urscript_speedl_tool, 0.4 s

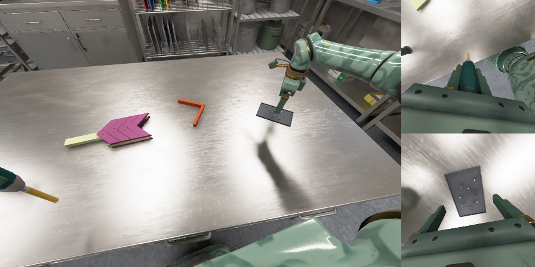R 334 426 503, -1 100 0, 45 1 89, 110. L -331 227 95, -1 100 0, 88 0 -48, 30. Base. Head -18 52. Camera 498, 0 79 62, 100 0 0

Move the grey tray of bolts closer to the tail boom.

speedl(in_tool([-0.006, -0.003, 0.069, 0.00, 0.00, 0.00]), a=5) # right
rq_move(0) # right
speedl(in_tool([0.000, 0.000, 0.000, 0.00, 0.00, 0.00]), a=5) # left
rq_move(254) # left
set_base([0.000, 0.000, 0.000])
set_head([0.00, 0.00])
